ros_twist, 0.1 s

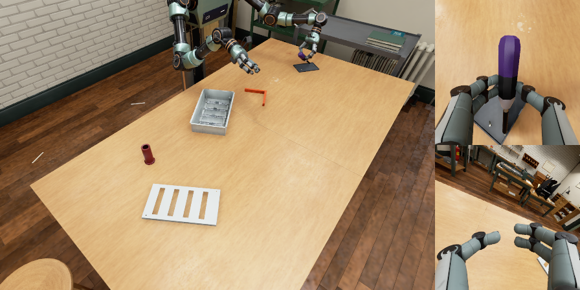R 701 -399 326, 92 -14 -36, 6 -87 49, 20, tips 0 -19 129, 12 18 131, -12 18 131. L 617 318 91, 2 -58 -82, -99 8 -7, 24, tips 0 21 146, 12 -21 147, -12 -21 146. Base. Camera 1200 -1226 877, -45 52 -72, 76 65 -1

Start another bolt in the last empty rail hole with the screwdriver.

right_twist: {linear: {x: 0.000, y: 0.000, z: 0.000}, angular: {x: 0.00, y: 0.00, z: 0.00}}
right_gripper: {position: 0.019}
right_thumb: {thumb_x: 0.000, thumb_y: 0.000, thumb_z: 0.000}
right_index: {index_x: 0.000, index_y: 0.000, index_z: 0.000}
right_middle: {middle_x: 0.000, middle_y: 0.000, middle_z: 0.000}
left_twist: {linear: {x: 0.003, y: 0.034, z: -0.008}, angular: {x: 0.00, y: 0.00, z: -0.12}}
left_gripper: {position: 0.010}
left_thumb: {thumb_x: 0.000, thumb_y: 0.000, thumb_z: 0.000}
left_index: {index_x: 0.000, index_y: 0.000, index_z: 0.000}
left_middle: {middle_x: 0.000, middle_y: 0.000, middle_z: 0.000}
cmd_vel: {linear: {x: 0.000, y: 0.000}, angular: {z: 0.00}}
